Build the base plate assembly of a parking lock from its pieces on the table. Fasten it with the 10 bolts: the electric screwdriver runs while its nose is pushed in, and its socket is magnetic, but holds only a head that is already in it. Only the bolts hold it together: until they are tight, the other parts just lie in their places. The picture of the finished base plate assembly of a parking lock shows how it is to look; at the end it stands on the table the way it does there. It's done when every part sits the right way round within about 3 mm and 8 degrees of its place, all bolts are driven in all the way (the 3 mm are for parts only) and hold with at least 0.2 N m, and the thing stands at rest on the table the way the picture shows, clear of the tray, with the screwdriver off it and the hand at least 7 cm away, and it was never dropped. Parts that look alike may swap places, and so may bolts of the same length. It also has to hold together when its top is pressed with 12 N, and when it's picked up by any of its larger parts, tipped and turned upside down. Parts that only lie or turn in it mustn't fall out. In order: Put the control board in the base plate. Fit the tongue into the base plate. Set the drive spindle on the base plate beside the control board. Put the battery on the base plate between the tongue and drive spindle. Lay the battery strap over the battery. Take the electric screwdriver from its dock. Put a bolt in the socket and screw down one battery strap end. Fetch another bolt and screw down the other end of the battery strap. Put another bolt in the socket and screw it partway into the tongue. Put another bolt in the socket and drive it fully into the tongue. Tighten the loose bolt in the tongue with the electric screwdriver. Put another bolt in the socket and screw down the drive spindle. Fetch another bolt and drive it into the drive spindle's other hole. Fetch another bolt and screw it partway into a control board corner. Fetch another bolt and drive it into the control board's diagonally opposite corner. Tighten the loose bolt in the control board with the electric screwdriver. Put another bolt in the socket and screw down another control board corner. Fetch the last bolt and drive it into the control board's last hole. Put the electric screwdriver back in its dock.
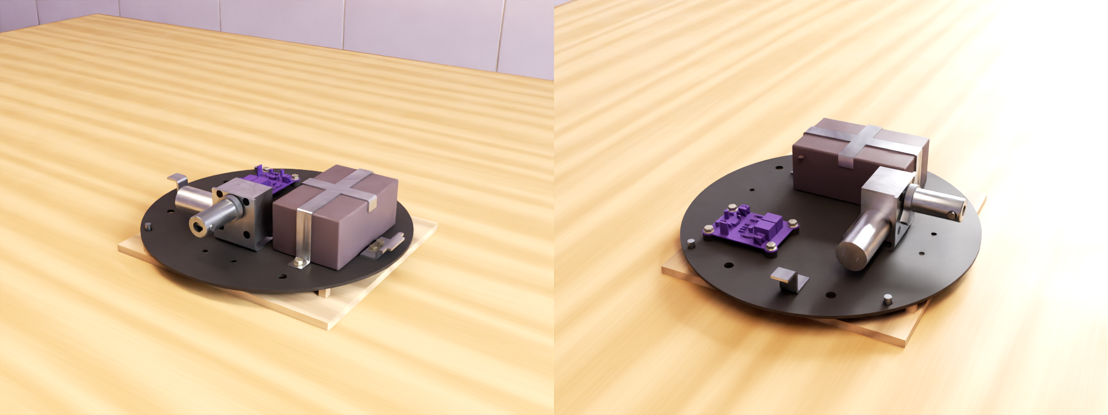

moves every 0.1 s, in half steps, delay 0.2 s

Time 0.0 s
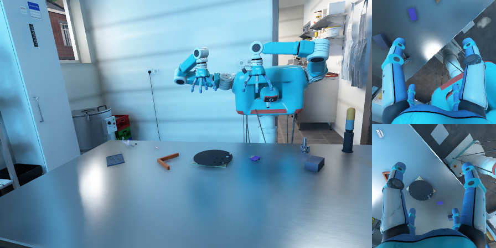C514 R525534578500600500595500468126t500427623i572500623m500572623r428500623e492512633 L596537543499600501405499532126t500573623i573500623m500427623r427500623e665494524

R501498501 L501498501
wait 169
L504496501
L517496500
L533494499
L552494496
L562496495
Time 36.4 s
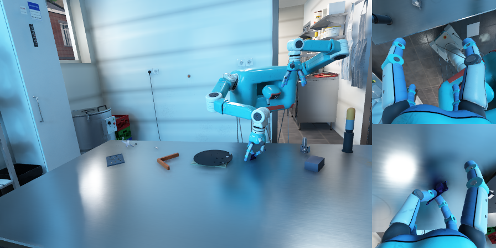C514 R580615503490599513439484577000t500498621i576500621m500509621r420500620e537550550 L656537563499600500402499480126t500573623i573500623m500427623r427500623e725495577

hold
hold
hold
R499496501494500497500
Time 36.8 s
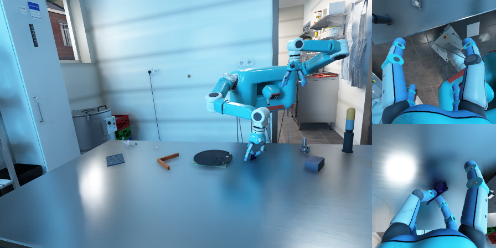C514 R580615503490599513439484577000t500498621i576500621m500509621r420500620e537550550 L656537563499600500402499480126t500573623i573500623m500427623r427500623e725495577

R497494506486500489500
R493494510480500483500
R491494511476500481500
R491494511475500480500t500505497
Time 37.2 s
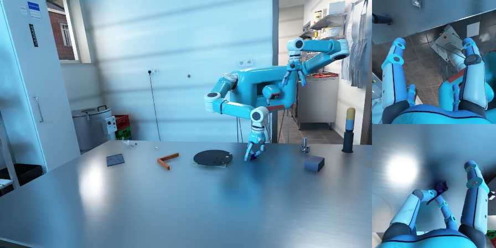C514 R580614503495600506438492578000t500498621i576500621m500509621r420500620e531550554 L656537563499600500402499480126t500573623i573500623m500427623r427500623e725495577

R493494510475500480500
R491494508475500480500
R491496511475500480500
R491498511475500480500
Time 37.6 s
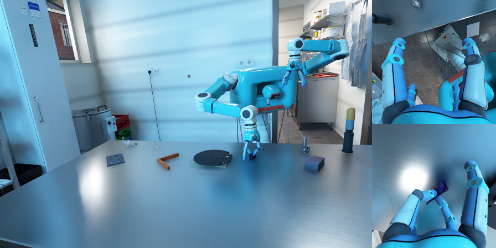C514 R578613505512598485439519577000t500498621i576500621m500509621r420500620e518550562 L656537563499600500402499480126t500573623i573500623m500427623r427500623e725495577

R493498510476500479500
R494498508478500480500
R494500508479500484500
R494500508486498489500t500503498m500497498r498500499
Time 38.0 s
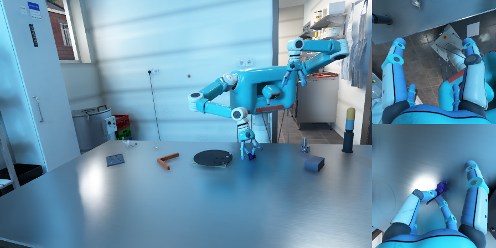C514 R577613506525592469443540572000t500498621i576500621m500509621r420500620e509550572 L656537563499600500402499480126t500573623i573500623m500427623r427500623e725495577

R496498507494498494500t500499500m500499500r499500500
R497496506499500499500t500498500m500501500
R499500504t500497500m500503500
R497504503t500500499m500501500
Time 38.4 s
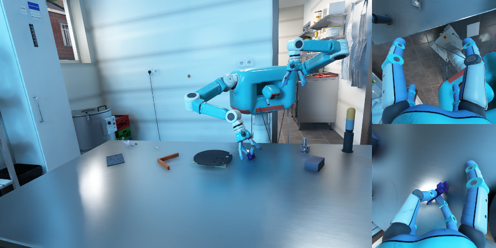C514 R576614507531587462446549568000t500497621i576500621m500510621r419500620e507550575 L656537563499600500402499480126t500573623i573500623m500427623r427500623e725495577

R496508504t500498500i501500499m500502500
R496508507t500493501i504500498m500504501r498500499
R493506510t500494501m500504500
R491502511t500493501i510500495m500503501r492500495
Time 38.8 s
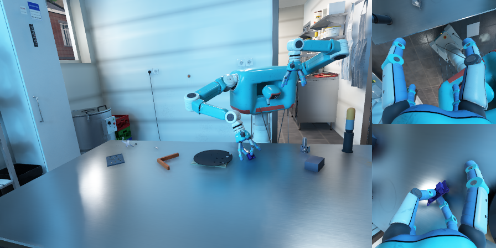C514 R575615508531587462446549568003t500495621i576500621m500512621r419500620e506551576 L656537563499600500402499480126t500573623i573500623m500427623r427500623e725495577

R491498514t500495501i512500493m500500501r491500493
R491496514t500495501i511500493m500500501r493500495
R490494513t500497501i509500494m500500501r491500493
R491486511t500493501i507500495m500505501r492500493
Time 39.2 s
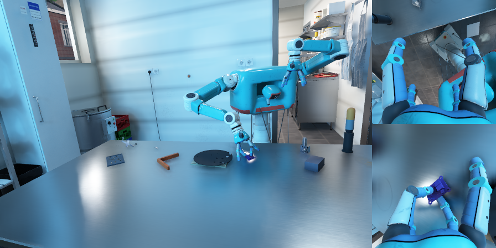C514 R573617511531587462446549568015t500486622i588500615m500515622r413500616e505550578 L656537563499600500402499480126t500573623i573500623m500427623r427500623e725495577

R494476508501500501500i505500496r494500495
R496478501508502509500t500492500m500508500
R499486490521502519500t500495500i501500499r497500497
R499496482532500524500t500494500i503500498m500507500
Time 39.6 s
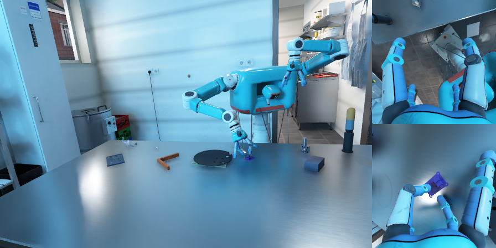C514 R572614512530588463446548569025t500480623i595500610m500519623r407500611e504547578 L656537563499600500402499480126t500573623i573500623m500427623r427500623e725495577

R499500479538500530500r498500498
R499500482535502527500t500496500i502500498m500504500r498500498
R500498486527502521500r498500498
R499498493517500514500
